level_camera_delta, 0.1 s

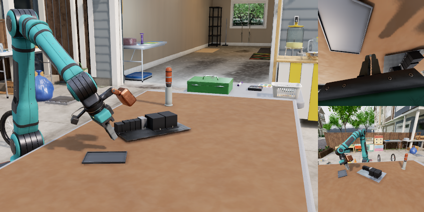R -172 415 1188, 41 88 25, -53 0 85, 6. Camera 475, 0 25 97, 100 0 0

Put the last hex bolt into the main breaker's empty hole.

R503500514495519509494
